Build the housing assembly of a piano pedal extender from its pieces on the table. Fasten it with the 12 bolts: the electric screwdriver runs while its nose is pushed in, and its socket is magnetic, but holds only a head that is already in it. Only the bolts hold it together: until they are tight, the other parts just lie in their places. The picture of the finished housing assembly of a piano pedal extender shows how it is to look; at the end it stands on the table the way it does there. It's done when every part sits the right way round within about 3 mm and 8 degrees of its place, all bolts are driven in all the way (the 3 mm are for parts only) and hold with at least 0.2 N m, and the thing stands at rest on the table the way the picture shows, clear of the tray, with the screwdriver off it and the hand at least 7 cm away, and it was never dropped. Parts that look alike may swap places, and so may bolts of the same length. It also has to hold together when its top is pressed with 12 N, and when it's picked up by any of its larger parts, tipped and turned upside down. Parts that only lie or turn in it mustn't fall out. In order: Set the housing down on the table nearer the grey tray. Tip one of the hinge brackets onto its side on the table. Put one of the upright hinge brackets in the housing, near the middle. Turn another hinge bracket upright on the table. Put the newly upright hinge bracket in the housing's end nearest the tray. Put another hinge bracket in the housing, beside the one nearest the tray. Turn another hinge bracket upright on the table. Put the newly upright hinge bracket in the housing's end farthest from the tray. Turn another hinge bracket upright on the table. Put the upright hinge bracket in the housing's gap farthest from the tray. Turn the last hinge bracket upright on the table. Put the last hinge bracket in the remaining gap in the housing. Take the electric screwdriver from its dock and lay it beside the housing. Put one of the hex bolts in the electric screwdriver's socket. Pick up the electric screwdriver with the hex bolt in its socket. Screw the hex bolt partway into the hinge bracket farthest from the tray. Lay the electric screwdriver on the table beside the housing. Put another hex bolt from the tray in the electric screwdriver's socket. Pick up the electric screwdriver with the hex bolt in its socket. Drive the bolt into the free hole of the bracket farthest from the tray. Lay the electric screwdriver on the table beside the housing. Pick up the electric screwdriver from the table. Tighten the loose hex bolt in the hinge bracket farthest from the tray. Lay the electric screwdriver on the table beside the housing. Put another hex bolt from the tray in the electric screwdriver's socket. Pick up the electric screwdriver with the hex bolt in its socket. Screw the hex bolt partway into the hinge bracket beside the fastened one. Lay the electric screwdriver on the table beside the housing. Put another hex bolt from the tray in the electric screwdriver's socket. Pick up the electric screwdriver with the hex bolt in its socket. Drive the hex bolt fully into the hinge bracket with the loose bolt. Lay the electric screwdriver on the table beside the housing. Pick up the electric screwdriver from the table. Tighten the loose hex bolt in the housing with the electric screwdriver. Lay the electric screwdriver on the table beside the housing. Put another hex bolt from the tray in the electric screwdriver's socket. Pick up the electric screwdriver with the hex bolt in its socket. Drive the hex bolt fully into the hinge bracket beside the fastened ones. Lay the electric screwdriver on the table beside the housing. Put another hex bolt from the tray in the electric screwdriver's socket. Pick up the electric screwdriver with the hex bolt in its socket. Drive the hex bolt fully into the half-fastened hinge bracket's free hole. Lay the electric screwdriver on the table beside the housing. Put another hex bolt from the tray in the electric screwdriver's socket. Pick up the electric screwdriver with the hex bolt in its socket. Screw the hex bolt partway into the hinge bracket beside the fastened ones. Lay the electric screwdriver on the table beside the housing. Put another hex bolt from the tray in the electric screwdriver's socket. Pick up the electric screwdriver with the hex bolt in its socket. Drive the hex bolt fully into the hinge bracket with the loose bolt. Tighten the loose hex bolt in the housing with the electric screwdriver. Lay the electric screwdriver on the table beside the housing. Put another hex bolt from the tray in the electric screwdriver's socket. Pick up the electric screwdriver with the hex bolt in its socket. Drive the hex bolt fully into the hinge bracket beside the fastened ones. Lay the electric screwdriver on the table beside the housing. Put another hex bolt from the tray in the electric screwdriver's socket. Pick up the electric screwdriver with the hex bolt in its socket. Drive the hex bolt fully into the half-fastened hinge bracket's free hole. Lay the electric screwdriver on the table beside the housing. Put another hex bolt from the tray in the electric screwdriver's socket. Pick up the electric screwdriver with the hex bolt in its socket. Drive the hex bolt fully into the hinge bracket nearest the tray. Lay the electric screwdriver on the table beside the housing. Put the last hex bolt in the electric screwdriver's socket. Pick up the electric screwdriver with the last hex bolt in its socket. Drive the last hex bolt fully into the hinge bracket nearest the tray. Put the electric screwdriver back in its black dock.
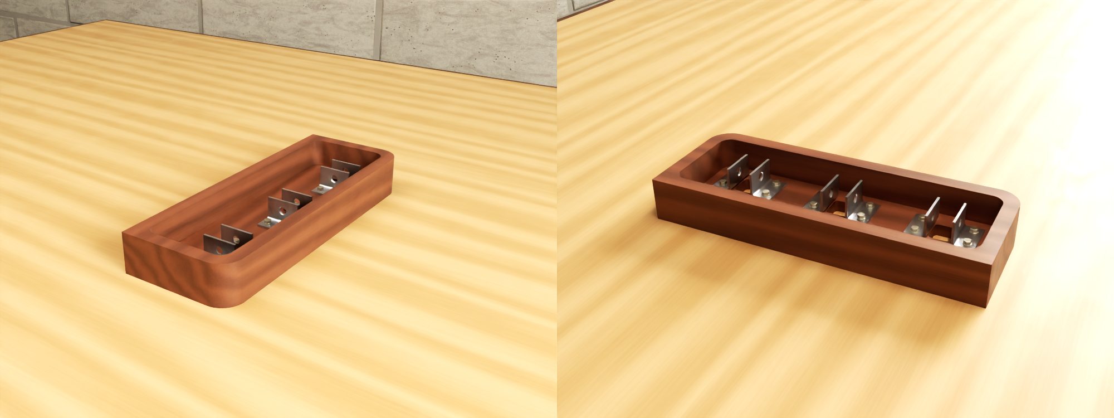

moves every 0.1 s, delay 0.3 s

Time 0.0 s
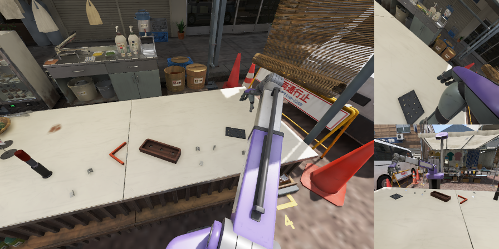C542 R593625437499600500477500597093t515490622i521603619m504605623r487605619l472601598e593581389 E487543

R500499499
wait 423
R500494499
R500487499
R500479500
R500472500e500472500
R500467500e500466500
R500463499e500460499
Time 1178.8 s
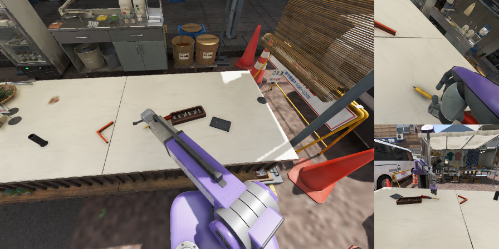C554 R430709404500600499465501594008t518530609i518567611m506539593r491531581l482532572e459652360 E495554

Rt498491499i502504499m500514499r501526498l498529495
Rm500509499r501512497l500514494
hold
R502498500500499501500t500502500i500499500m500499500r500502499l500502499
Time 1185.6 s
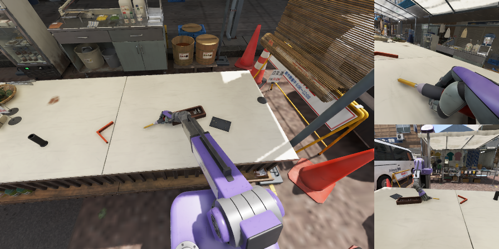C554 R450718415445583493449473582013t515532621i521563623m504558622r488557620l473559608e501675376 E495554

R500499499
R501490499
R502478500501500500500
R507464505502498496500
R513455510503495492500t503513495
R519453517505492488500
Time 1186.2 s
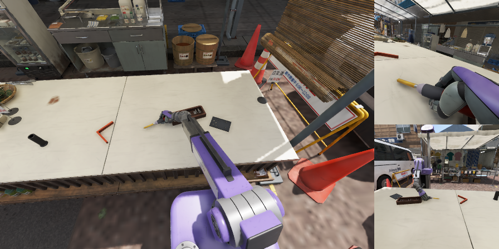C554 R450716415445583493449473582014t514532621i521562623m504558622r488557620l473559608e501674376 E495554

R523456521506491485500
R524461522507490484500
R523466521508490483500
R520470518509490484500
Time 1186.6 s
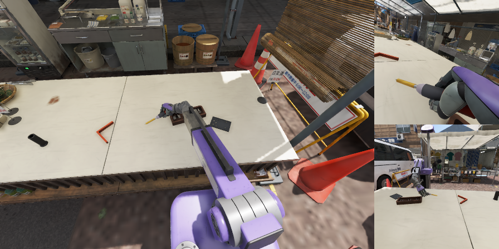C554 R455701420455589493441476577014t514532621i521562623m504558622r488557620l473559608e503659379 E495554

R518473516510490484500
R516476513510490484500
R514478512510489484500
R513480511511489485500t504514496
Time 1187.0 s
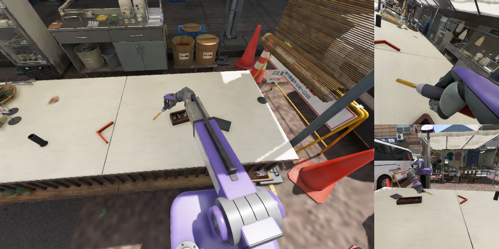C554 R464690428476597499427483566014t514532621i521562623m504558622r488557620l473559608e504643388 E495554

R512481509511490485500
R512482506512490485500
R513484503512490486500
R514485502513489487500
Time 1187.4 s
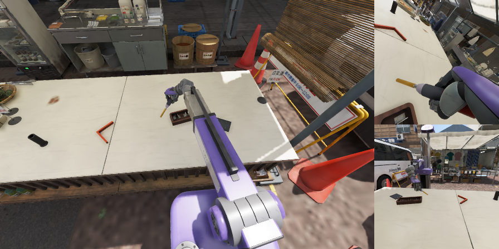C554 R469682433496599511415491553014t514532621i521562623m504558622r488557620l473559608e504633391 E495554

R515485501514489487500
R516488500514490487500
R517490499514490488500
R520494499515490488500
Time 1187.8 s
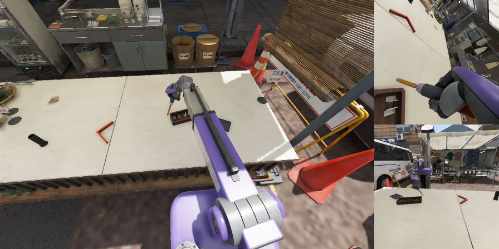C554 R475677436511596527408499540013t515532621i521562623m504558622r488557620l473559608e503627390 E495554

R523497498515490489500
R527500499514491490500t502513495
R529503500513492491500
R525507501510494494500
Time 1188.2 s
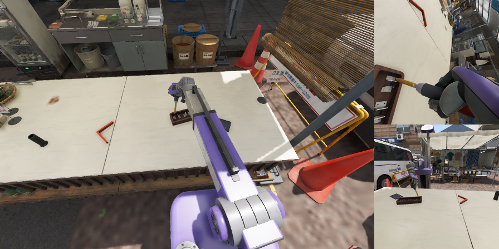C554 R482674437520586547404508528013t515532621i521562623m504558622r488557620l473559608e505625384 E495554

R518510501506496496500
R510508500
hold
R501499498500500500500
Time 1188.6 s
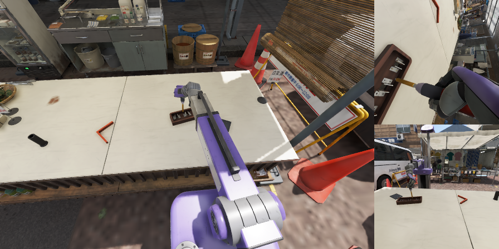C554 R491676438523575562403513520012t516533621i521562623m504558622r488557620l473559608e511629379 E495554

hold
hold
hold
hold
hold
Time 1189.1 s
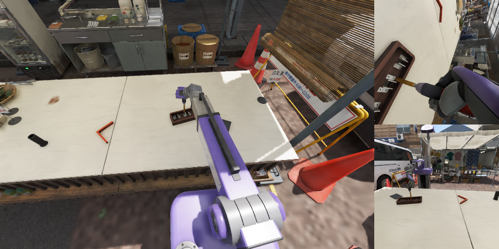C554 R493678438523574563403514519012t516533621i521562623m504558622r488557620l473559608e513632379 E495554

hold
hold
hold
Rt501512496
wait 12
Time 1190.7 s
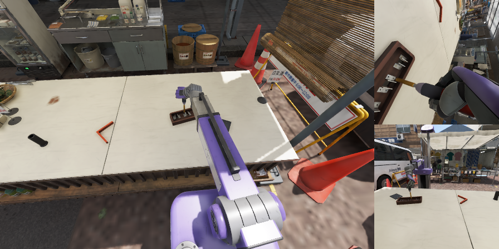C554 R493678438523574563403514519012t516533621i521562623m504558622r488557620l473559608e513632379 E495554

hold
Rt500512495
hold
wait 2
Rt501512496
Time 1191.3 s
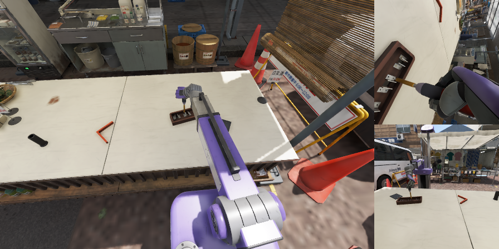C554 R493678438523574563403514519012t515533621i521562623m504558622r488557620l473559608e513632379 E495554

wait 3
R500501499502500501500t502512496
R500504500505500501500
R500509500505500501500
R500511499
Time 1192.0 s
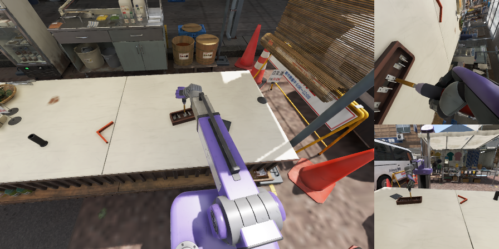C554 R493678438523574563403514519012t515533621i521561623m504558622r488557620l473559608e513632379 E495554

R500511499
R501508499
R501505499
R501502498
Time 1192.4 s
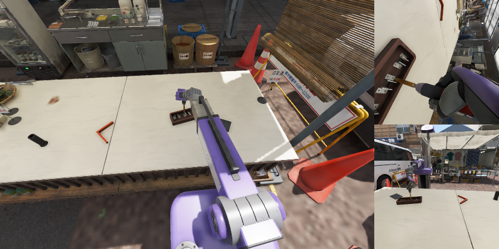C554 R492682438523571567403512520012t515533621i521561623m504558622r488557620l473559608e513636377 E495554

hold
hold
R501499499
hold
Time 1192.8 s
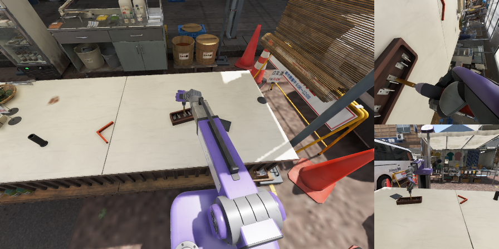C554 R492684438523571567403512520012t515533621i521561623m504558622r488557620l473559608e513638377 E495554

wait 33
R500498500
R500499500
R500499500
hold
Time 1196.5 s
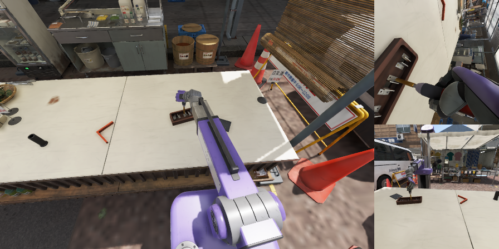C554 R492684438523571567403512520012t515533621i521561623m504558622r488557620l473559608e513639377 E495554

hold
R501499499
hold
R501499499
R501499499
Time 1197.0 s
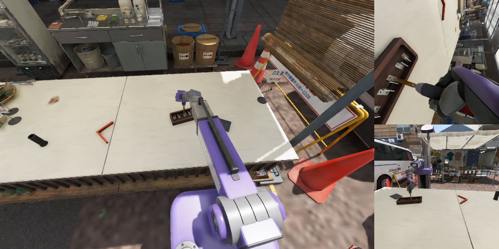C554 R492685438523571567403512520012t515533621i521561623m504558622r488557620l473559608e513639377 E495554

hold
R501499499
hold
hold
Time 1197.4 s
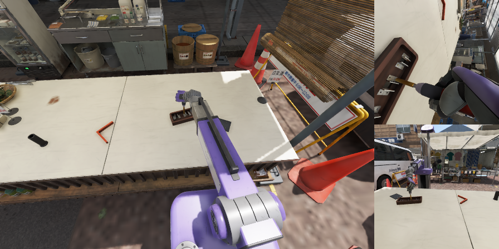C554 R492685439523571567403512520012t515533621i521561623m504558622r488557620l473559608e513639378 E495554

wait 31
R501499499
hold
hold
R501499499
hold
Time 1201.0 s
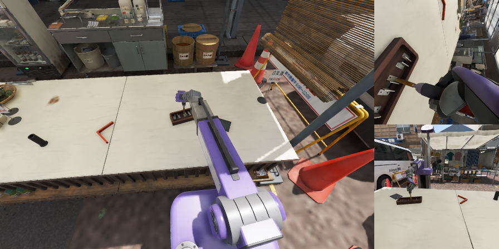C554 R492685439523571567403512520012t515533621i521561623m504558622r488557620l473559608e513639378 E495554

R501499499
hold
R501499499
hold
R501499499
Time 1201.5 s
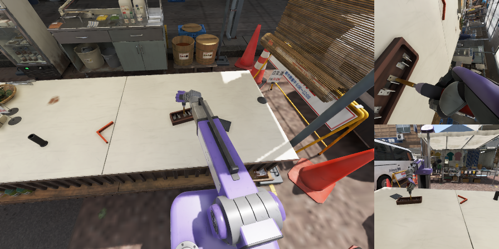C554 R492686439523571567403512520012t515533621i521561623m504558622r488557620l473559608e513640378 E495554

R501499499
hold
R501499499
hold
hold
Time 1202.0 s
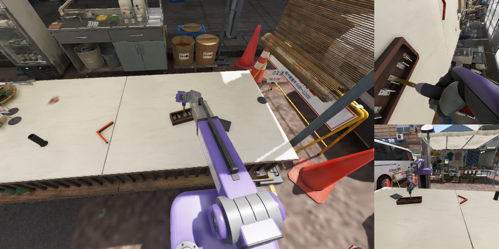C554 R492686439523571567403512520012t515533621i521561623m504558622r488557620l473559608e513640378 E495554

hold
hold
hold
hold
hold
R501499499
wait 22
Rt501513496m500499500
Rt503522491i499486496m500497499
R501500499t504528487i499482495m500495498
R501501499
R501502499t504529486i499480493m500495498r500497500l500497500
Rt505529486
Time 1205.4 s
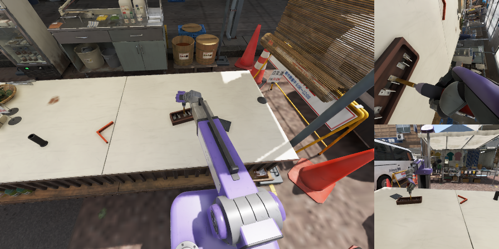C554 R492686439523571567403512520010t515534621i521561623m504557621r488557620l473559608e513640378 E495554

R501502499
hold
R500502499500499500500
hold
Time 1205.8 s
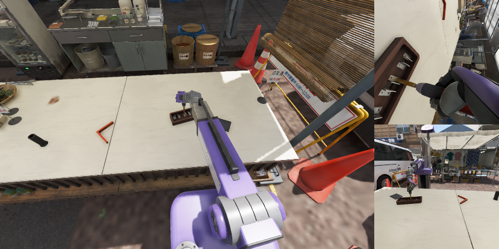C554 R492687439523571567403512520006t514535621i521561622m504551619r488554620l472556607e513641378 E495554

R501502500500500500500
hold
R501503500
hold
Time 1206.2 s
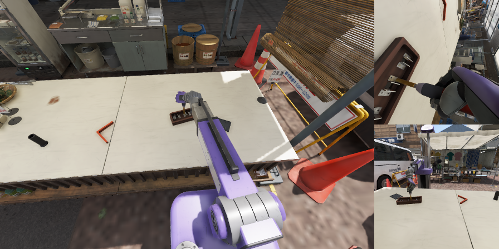C554 R492687439522571567403512519006t513535621i522561622m504551619r488554620l472556607e513641378 E495554

hold
R501502499
hold
R501503499
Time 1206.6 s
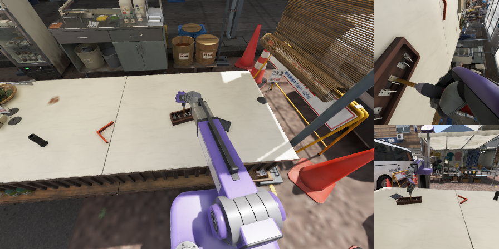C554 R492687439522571567403512520006t514535621i522561622m504551619r488554620l472556607e513641378 E495554

hold
hold
hold
R501503500
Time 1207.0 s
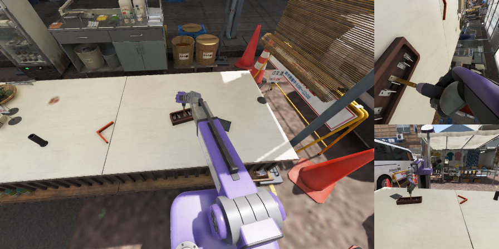C554 R492687439522571567403512520006t513535621i522561622m504551619r488554620l472556607e513641378 E495554

hold
hold
R501503499
hold
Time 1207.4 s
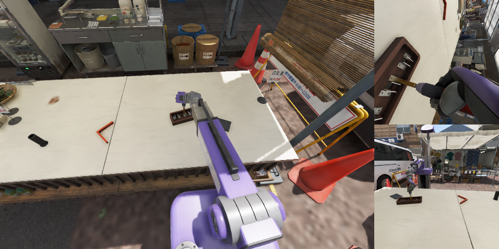C554 R492688439522571567403512520006t513535620i522561622m504551619r488554620l472556607e513642378 E495554

hold
R501503500
hold
hold
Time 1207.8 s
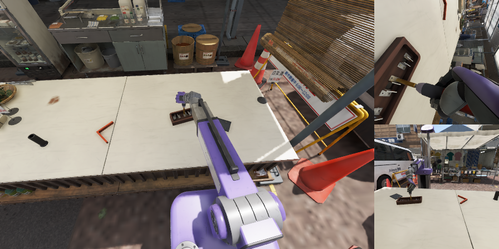C554 R492688439522571567403512520006t513535620i522561622m504551619r488554620l472556607e513642378 E495554

R501503499
hold
hold
R501503500
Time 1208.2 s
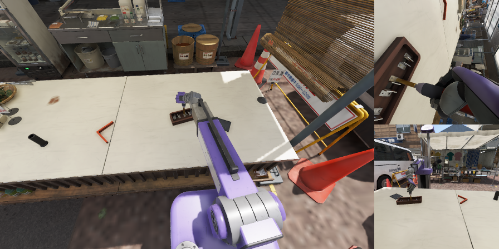C554 R492688439522571567403512520006t513535620i522561622m504551619r488554620l472556607e513642378 E495554

hold
hold
hold
hold
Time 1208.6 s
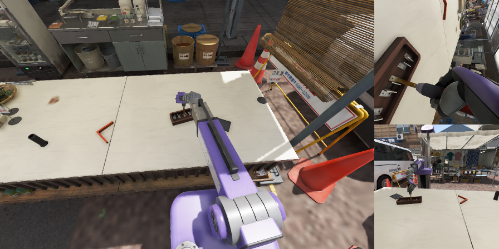C554 R492688439522571567403512520006t513535620i522561622m504551619r488554620l472556607e513642378 E495554

hold
hold
hold
Rt508526487
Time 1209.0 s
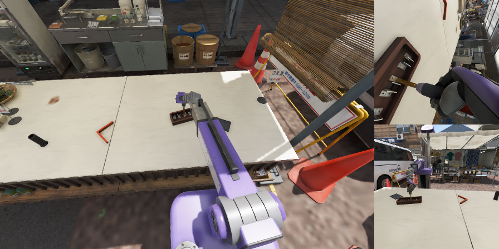C554 R492688439522571567403512520005t512535620i522561622m504551619r488554620l472556607e513642378 E495554

hold
hold
hold
hold
